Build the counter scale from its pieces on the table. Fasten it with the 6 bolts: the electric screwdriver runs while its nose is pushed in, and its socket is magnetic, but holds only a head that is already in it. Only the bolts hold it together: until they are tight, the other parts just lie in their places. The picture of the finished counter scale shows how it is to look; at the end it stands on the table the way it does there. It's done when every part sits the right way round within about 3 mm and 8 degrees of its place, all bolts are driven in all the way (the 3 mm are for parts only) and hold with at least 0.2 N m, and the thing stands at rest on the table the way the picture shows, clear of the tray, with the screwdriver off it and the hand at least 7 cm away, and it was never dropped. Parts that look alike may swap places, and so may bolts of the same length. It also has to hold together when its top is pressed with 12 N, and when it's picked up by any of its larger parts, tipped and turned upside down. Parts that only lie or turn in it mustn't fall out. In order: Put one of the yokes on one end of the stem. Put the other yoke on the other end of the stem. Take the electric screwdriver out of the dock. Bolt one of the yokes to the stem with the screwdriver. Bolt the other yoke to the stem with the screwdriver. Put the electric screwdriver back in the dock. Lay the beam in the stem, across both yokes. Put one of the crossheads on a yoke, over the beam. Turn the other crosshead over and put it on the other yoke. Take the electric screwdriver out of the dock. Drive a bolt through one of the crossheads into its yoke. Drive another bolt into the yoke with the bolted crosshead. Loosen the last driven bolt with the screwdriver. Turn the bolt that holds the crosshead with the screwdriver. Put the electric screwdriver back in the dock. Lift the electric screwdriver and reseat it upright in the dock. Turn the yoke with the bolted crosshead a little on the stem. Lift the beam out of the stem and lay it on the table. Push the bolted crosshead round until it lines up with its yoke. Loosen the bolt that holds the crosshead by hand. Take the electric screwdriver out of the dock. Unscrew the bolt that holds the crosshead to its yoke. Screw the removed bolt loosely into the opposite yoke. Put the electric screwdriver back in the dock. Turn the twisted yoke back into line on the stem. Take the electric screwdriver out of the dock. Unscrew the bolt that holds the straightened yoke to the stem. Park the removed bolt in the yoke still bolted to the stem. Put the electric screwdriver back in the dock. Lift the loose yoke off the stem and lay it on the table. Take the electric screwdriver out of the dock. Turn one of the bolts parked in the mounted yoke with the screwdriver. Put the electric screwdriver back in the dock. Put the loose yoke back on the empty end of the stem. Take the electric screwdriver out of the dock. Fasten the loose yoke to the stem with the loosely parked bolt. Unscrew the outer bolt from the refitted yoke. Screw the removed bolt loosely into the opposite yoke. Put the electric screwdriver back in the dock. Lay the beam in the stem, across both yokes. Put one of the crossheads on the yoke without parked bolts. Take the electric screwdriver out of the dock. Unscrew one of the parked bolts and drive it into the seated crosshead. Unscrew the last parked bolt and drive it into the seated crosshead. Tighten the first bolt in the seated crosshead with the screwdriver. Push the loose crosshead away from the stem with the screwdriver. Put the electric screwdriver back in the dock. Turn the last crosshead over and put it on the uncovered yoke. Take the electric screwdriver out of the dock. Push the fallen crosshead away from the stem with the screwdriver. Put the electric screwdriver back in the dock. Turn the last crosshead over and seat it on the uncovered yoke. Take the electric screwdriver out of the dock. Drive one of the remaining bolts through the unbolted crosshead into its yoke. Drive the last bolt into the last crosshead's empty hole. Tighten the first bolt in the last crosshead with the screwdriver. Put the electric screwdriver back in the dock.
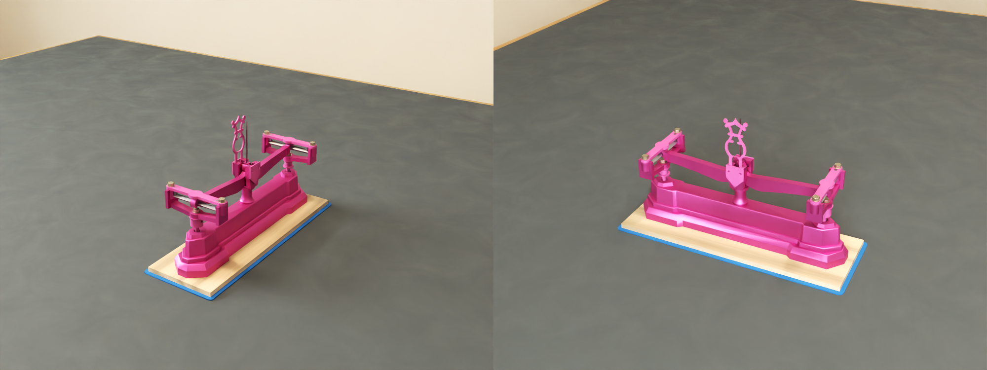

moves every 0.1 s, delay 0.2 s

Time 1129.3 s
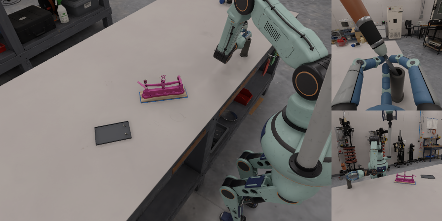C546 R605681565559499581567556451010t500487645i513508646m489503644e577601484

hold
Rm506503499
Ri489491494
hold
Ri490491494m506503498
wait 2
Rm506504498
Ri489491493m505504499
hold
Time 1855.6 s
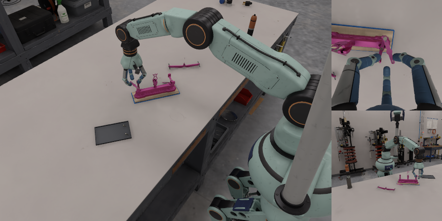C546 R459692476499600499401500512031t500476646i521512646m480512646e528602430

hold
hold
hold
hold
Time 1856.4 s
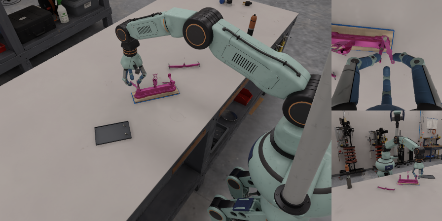C546 R459692476499600499401500512031t500476646i521512646m480512646e528602430

hold
hold
hold
hold
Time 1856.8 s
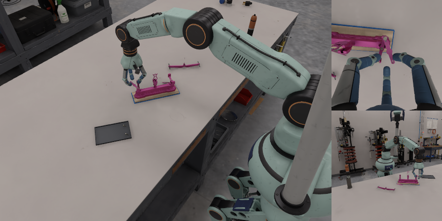C546 R459692476499600499401500512032t500476646i521512647m480512646e528602430

Ri493495497
hold
hold
hold
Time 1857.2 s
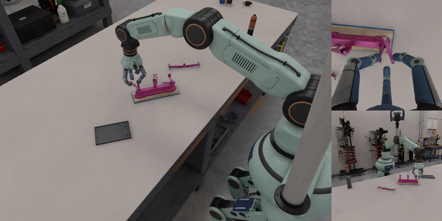C546 R459692476499600499401500512032t500476646i521512647m480512646e528602430

hold
hold
hold
hold
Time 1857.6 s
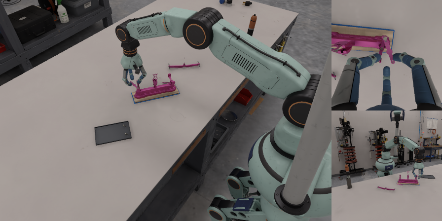C546 R459692476499600499401500512032t500476646i521512647m480512646e528602430

hold
Ri494494497
hold
hold
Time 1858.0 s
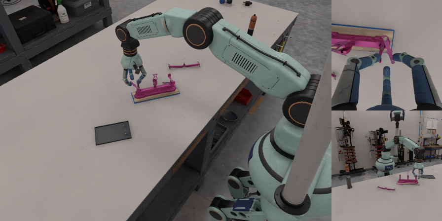C546 R459692476499600499401500512032t500476646i521512647m480512646e528602430

hold
Ri494495497
hold
hold
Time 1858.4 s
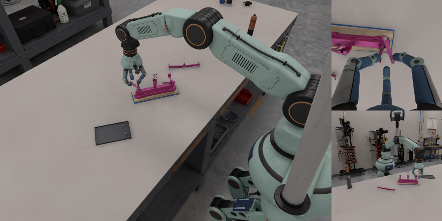C546 R459692476499600499401500512032t500476646i521512647m480512646e528602430

hold
hold
hold
hold
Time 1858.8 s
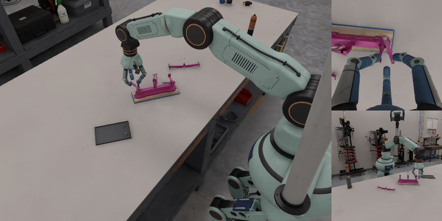C546 R459692476499600499401500512032t500476646i521512646m480512646e528602430

hold
hold
hold
hold
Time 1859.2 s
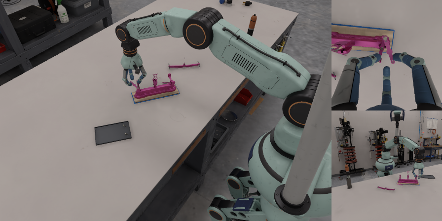C546 R459692476499600499401500512032t500476646i521512646m480512646e528602430

hold
hold
hold
hold
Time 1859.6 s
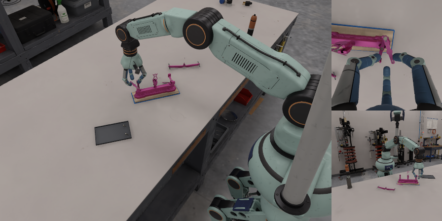C546 R459692476499600499401500512032t500476646i521512646m480512646e528602430

Ri494495498
hold
hold
hold
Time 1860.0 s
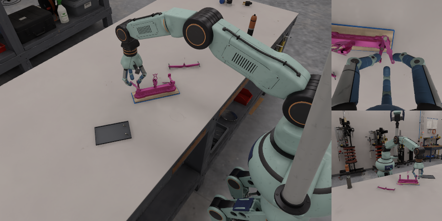C546 R459692476499600499401500512032t500476646i521512647m480512646e528602430

hold
hold
Ri493495497
hold
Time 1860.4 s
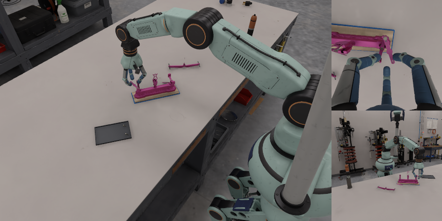C546 R459692476499600499401500512032t500476646i521512647m480512646e528602430

hold
hold
hold
R500500501500499499500
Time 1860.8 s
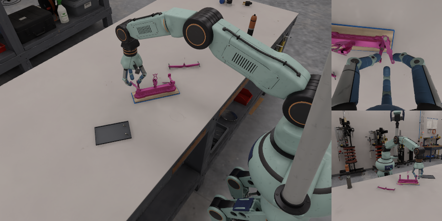C546 R459692476499600499401500512032t500476646i521512647m480512646e528602430

R499500500500497499500
R498500500501495500500
R498500499501493500500
R497500499500492500500i495496498
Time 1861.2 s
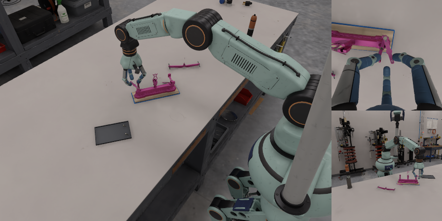C546 R459692476500600500400500508031t500476646i520511646m480512646e527602429

R497500499500491500500
R497500498500491500500
R496500498500491500500i498499499
R496500498500491500500t500500501
